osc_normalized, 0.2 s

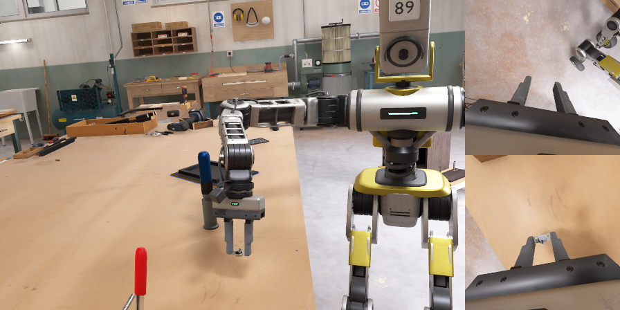R 553 -340 74, 23 1 -97, 4 -100 0, 32. L 354 353 123, -1 0 -100, -85 -53 1, 45. Base. Camera 1328 -11 521, -89 -37 -26, -36 93 -8

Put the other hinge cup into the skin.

[0.000, 0.002, 0.024, 0.000, 0.000, 0.000, 0.54, 0.000, 0.000, 0.000, 0.000, 0.000, 0.000, 0.19, 0.000, 0.000, 0.000]
